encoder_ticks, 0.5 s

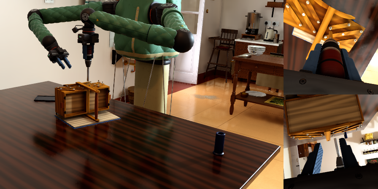R joints 79 53 -99 117 -71 27 140, 673 -45 237, 8 83 -56, -99 10 0, 33. L joints 75 45 -72 116 83 -100 159, 690 149 324, 0 0 -100, -100 0 0, 35. Torso joints 757. Camera 1955 1449 631, -78 -57 -27, -60 80 5
2949,2646,925,3384,1238,2352,3636,33,2897,2555,1227,3369,2990,905,3859,35,757

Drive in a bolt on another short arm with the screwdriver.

2949,2646,925,3384,1237,2352,3636,33,2890,2547,1222,3364,2979,910,3861,25,757
